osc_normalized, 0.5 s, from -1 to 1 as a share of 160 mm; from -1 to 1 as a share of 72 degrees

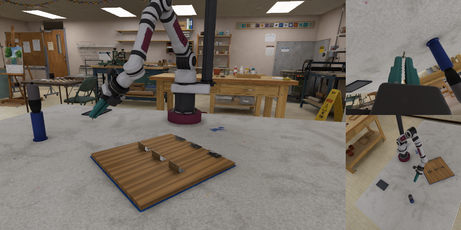R 335 -290 93, -8 -71 -70, 79 -47 39, 5. Camera 1015 151 295, -95 -20 -26, -21 98 2

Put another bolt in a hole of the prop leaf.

[0.444, 0.578, -0.025, -0.130, 0.110, 0.186, 0.84]
